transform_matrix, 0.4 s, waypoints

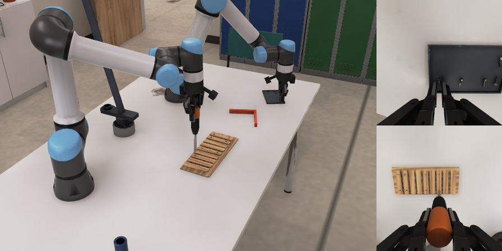R 390 -49 216, 2 0 -100, -2 -100 0, 33. L 572 594 30, 0 1 -100, -47 88 1, 9. Camera 1014 -1300 1013, -40 76 -52, 89 45 -2
right matrix: 1.000 -0.020 0.024 0.390 -0.020 -1.000 0.001 -0.049 0.024 -0.001 -1.000 0.216; gripper: 0.033
left matrix: -0.882 -0.472 0.002 0.572 -0.472 0.881 0.012 0.594 -0.008 0.010 -1.000 0.030; gripper: 0.009

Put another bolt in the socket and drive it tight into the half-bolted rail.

right matrix: 1.000 -0.019 0.024 0.390 -0.019 -1.000 0.001 -0.049 0.024 -0.001 -1.000 0.217; gripper: 0.015
left matrix: -0.882 -0.472 0.002 0.568 -0.472 0.881 0.012 0.593 -0.008 0.010 -1.000 0.029
